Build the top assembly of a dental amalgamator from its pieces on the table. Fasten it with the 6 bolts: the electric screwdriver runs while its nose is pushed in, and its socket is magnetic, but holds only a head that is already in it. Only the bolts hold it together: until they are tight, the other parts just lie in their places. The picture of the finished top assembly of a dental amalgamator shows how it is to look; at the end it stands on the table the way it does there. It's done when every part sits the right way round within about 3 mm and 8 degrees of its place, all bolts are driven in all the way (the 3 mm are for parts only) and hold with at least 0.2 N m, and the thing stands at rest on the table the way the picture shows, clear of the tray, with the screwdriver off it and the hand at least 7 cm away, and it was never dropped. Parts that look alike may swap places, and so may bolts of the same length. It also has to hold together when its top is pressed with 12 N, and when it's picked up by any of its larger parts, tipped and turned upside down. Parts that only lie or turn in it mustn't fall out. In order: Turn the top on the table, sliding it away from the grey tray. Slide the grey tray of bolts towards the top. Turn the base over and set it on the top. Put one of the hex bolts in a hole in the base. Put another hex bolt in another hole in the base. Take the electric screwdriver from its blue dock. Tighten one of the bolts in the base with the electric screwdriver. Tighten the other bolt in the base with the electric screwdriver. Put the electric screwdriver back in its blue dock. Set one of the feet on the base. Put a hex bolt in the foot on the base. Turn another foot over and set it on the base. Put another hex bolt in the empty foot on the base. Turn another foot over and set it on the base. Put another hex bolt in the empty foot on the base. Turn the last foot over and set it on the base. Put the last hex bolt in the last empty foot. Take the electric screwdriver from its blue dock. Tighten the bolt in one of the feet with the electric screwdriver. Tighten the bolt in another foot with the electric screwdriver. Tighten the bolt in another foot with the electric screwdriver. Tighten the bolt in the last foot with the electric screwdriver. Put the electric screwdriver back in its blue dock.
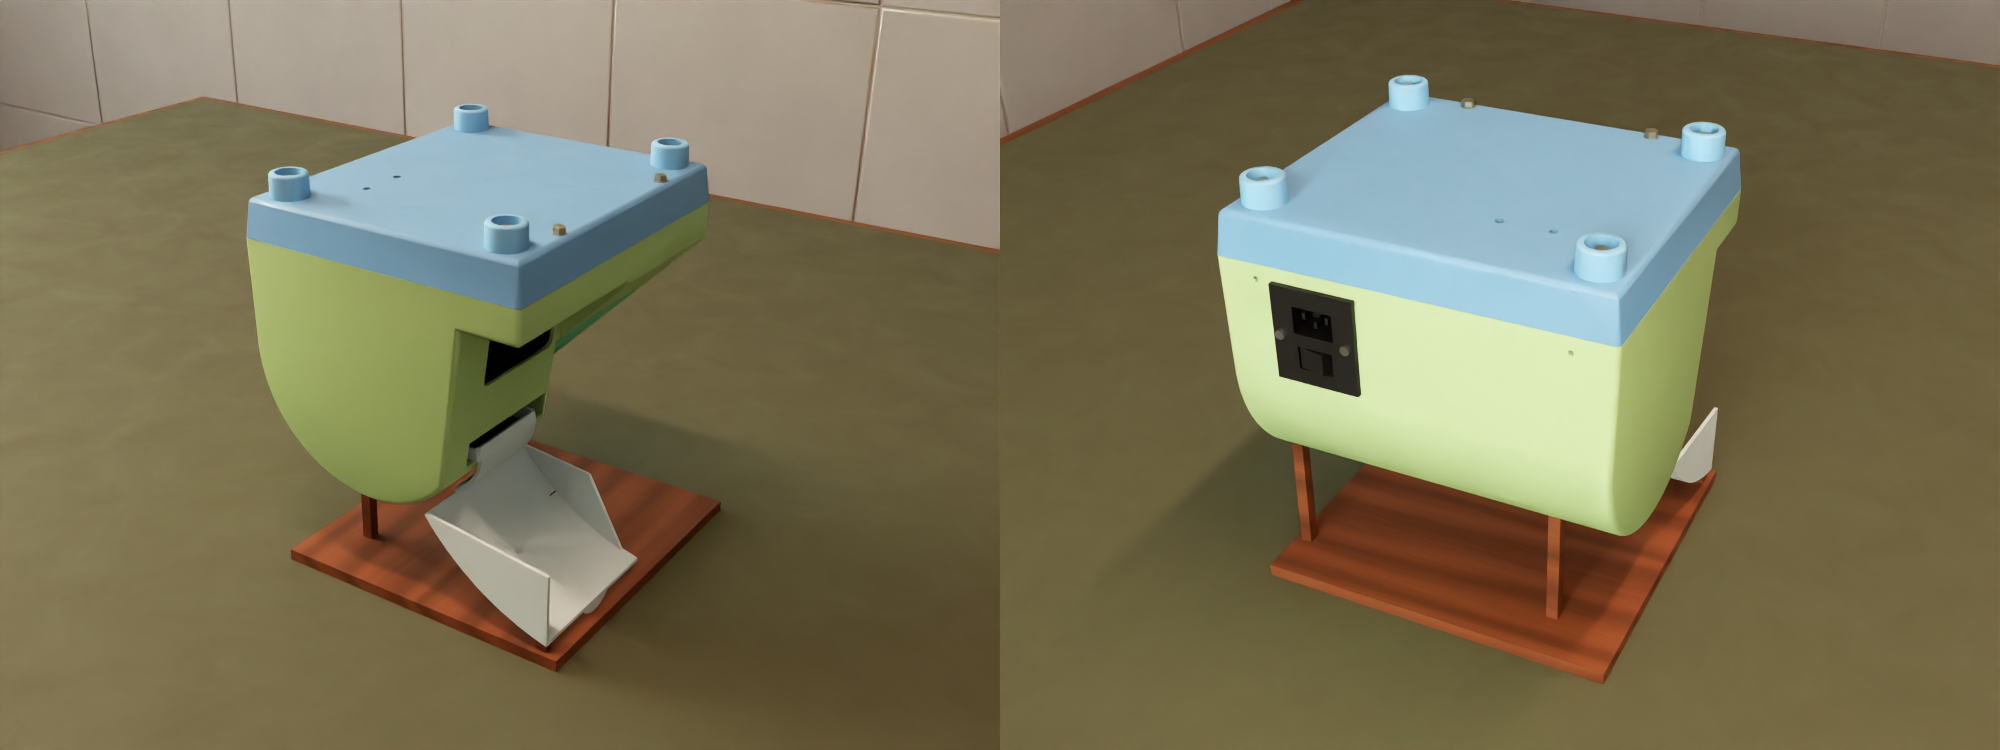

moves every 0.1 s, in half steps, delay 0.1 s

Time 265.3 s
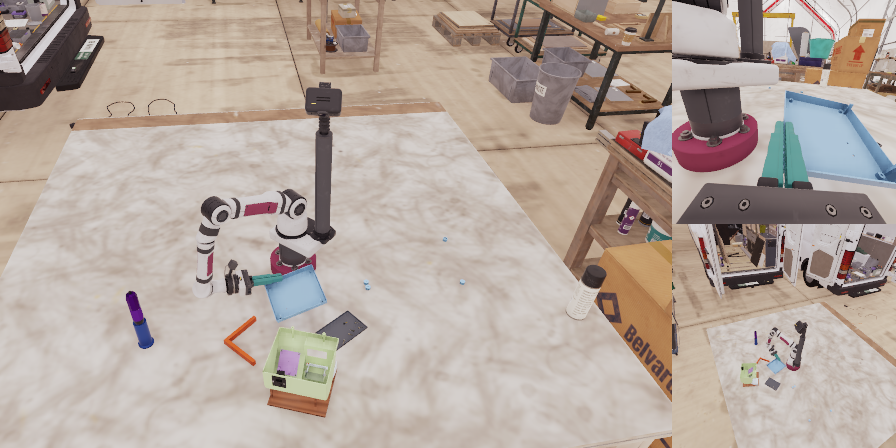C538 R463794550595513530530502405001

R434508510493534510500
R426506507496534506500
R417504505499534503500
R408504509502534499500
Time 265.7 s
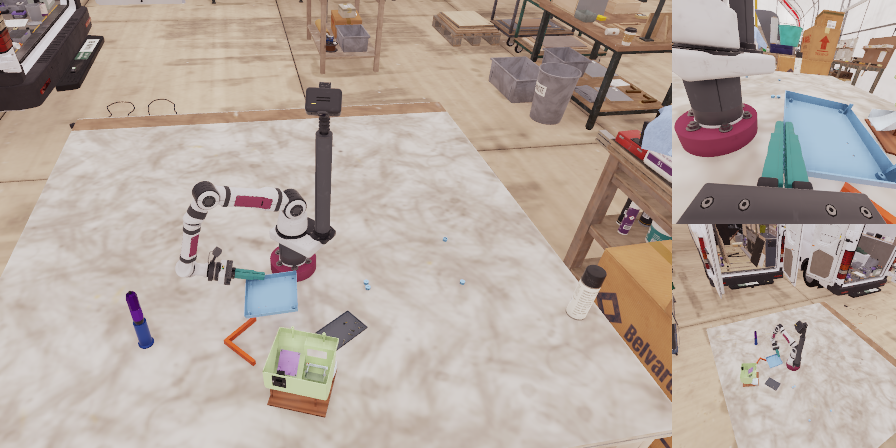C538 R448795552598519503504499400001

R402506512505532496500
R399510520505530496500
R402512527503528497500
R405516533502530499500
